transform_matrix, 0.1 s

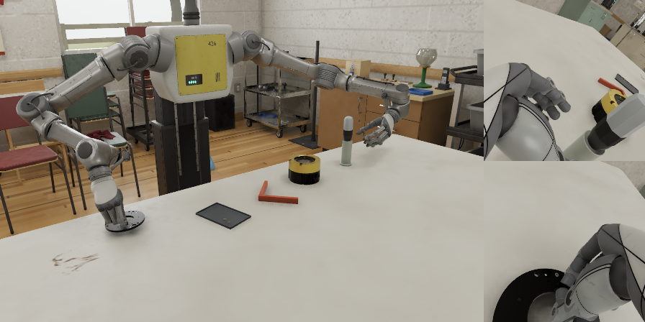R 450 -463 22, 8 23 -97, 95 -31 0, 0, tips 19 46 121, 19 59 122, 7 49 67, -11 47 60. L 490 515 122, -48 -77 -43, -87 48 10, 61, tips 12 -12 134, 25 -90 135, 6 -90 135, -11 -90 132. Base. Camera 1479 -739 583, -78 52 -35, 56 83 -2
right matrix: 0.304 0.949 0.079 0.450 0.921 -0.314 0.229 -0.463 0.242 0.003 -0.970 0.022; gripper: 0.000; thumb: 0.019 0.046 0.121; index: 0.019 0.059 0.122; middle: 0.007 0.049 0.067; ring: -0.011 0.047 0.060
left matrix: -0.128 -0.871 -0.475 0.490 -0.427 0.481 -0.766 0.515 0.895 0.105 -0.433 0.122; gripper: 0.061; thumb: 0.012 -0.012 0.134; index: 0.025 -0.090 0.135; middle: 0.006 -0.090 0.135; ring: -0.011 -0.090 0.132
base: 0.000 0.000 0.000

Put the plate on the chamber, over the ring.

right matrix: 0.291 0.954 0.075 0.452 0.925 -0.301 0.234 -0.444 0.246 0.002 -0.969 0.035; thumb: 0.021 0.063 0.112; index: 0.023 0.043 0.112; middle: 0.007 0.049 0.068
left matrix: -0.128 -0.871 -0.475 0.490 -0.427 0.481 -0.766 0.516 0.895 0.105 -0.433 0.121; thumb: 0.013 -0.012 0.134; middle: 0.006 -0.089 0.135; ring: -0.011 -0.089 0.132
